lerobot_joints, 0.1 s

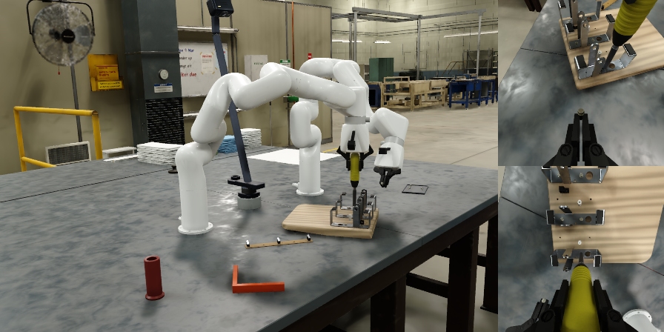R joints 26 31 36 84 -20 71 129, 419 149 204, 1 -2 -100, -90 -43 0, 33. L joints -17 -1 5 142 50 53 -128, 456 299 118, 11 -60 -80, -98 -18 0, 3. Camera 1361 -1286 538, -71 68 -19, 69 72 -4
{"right_j1.pos": 26.2, "right_j2.pos": 31.2, "right_j3.pos": 36.2, "right_j4.pos": 84.4, "right_j5.pos": -19.8, "right_j6.pos": 71.4, "right_j7.pos": 129.5, "right_grip.pos": 37, "left_j1.pos": -16.5, "left_j2.pos": -0.7, "left_j3.pos": 4.5, "left_j4.pos": 141.9, "left_j5.pos": 49.6, "left_j6.pos": 52.6, "left_j7.pos": -128.0, "left_grip.pos": 3}

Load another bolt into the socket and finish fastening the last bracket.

{"right_j1.pos": 26.0, "right_j2.pos": 30.8, "right_j3.pos": 36.2, "right_j4.pos": 85.1, "right_j5.pos": -19.7, "right_j6.pos": 70.8, "right_j7.pos": 129.4, "right_grip.pos": 0, "left_j1.pos": -16.5, "left_j2.pos": -0.7, "left_j3.pos": 4.5, "left_j4.pos": 141.9, "left_j5.pos": 49.6, "left_j6.pos": 52.6, "left_j7.pos": -127.9, "left_grip.pos": 0}
